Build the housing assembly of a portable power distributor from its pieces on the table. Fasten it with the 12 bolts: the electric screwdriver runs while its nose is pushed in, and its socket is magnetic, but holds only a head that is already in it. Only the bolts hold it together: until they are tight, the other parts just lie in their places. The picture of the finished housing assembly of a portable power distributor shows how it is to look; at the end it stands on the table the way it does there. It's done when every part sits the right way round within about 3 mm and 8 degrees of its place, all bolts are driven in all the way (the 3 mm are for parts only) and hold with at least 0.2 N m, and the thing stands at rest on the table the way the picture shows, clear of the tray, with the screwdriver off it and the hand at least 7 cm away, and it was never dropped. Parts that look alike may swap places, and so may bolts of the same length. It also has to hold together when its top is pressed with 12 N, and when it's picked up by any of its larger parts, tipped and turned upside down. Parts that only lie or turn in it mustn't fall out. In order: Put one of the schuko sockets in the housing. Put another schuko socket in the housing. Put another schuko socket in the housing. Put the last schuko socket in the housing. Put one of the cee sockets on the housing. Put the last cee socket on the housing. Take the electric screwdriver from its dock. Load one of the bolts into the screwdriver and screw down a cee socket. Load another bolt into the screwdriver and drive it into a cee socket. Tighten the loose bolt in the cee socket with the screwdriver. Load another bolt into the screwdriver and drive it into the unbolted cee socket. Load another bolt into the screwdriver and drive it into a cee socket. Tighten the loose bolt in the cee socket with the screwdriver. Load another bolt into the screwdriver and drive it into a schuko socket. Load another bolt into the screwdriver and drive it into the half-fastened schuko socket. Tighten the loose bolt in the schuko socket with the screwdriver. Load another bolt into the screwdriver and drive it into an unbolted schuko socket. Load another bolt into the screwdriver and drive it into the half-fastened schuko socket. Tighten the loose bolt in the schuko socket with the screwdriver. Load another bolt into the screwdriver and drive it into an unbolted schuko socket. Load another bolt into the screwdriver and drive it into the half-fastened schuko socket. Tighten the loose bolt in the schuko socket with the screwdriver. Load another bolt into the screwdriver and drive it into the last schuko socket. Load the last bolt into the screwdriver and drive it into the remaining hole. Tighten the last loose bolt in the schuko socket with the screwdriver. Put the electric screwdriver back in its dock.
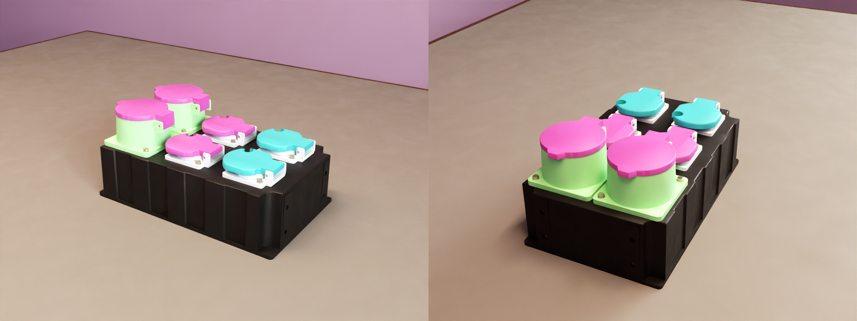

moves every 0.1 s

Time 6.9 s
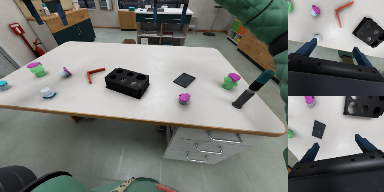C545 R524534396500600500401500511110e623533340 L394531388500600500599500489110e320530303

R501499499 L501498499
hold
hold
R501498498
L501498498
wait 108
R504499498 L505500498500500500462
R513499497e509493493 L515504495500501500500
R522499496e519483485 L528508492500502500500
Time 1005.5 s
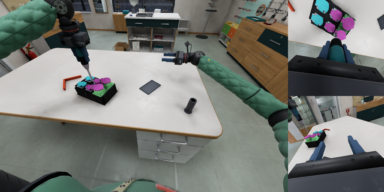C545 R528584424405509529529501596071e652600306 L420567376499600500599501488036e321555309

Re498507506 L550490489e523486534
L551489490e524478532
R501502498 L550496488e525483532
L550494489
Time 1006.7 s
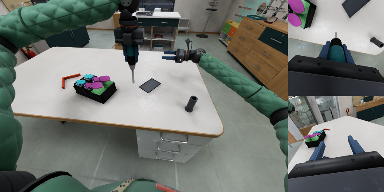C546 R527581424405509529529501596071e652599307 L483562364499600500599501488036e360533348

L549498490e545494527
L550498489
L550497489
L548498489
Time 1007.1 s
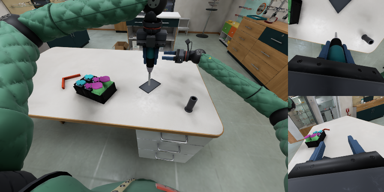C546 R527582424405509529529501596071e652600306 L502562360499600500599501488036e380530359

L548498489e548496518
L550499489
L549499489
L549500489
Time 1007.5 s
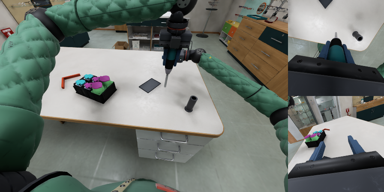C546 R527581424405509529529501596071e652599306 L526562355499600500599501488036e400526365

L548501488
L547502488e549499509
L548502488
L548503489
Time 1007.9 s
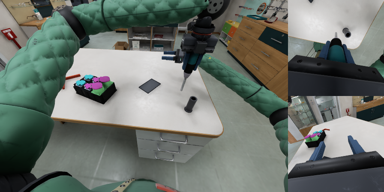C546 R527582424405509529529501596071e651599306 L547565350499600500599501488036e422525369

L544505490
L539505491
L529507493
L517509496
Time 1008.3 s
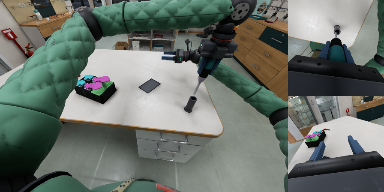C546 R527582424405509529529501596071e651599307 L562568348499600500599501488036e439526370

L507508497e509507501
L502506499
L499503499
hold
